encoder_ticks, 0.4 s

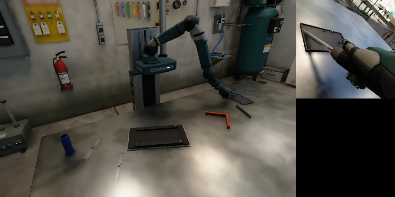R joints -38 54 108 -23 7, 501 368 14, 2 11 -99, 84 53 7, 0, tips 66 96 78, 21 32 73, 5 34 71. Torso joints 645. Base. Camera 1212 -543 600, -81 35 -47, 42 91 -5
1616,2663,3274,1784,2130,0,66,96,78,21,32,73,5,34,71,645,0,0,2048

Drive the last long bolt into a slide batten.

1607,2591,3224,1860,1796,0,64,96,79,21,33,67,5,36,64,645,0,0,2048
